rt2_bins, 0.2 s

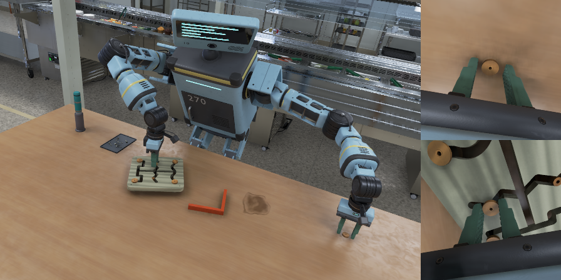R 454 -58 54, 0 0 -100, 94 34 0, 23. L 402 718 14, 0 0 -100, 0 -100 0, 38. Base. Camera 1430 558 838, -81 -32 -50, -42 90 11

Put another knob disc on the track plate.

0 128 128 128 128 128 128 173 128 128 128 128 128 128 213 128 128 128
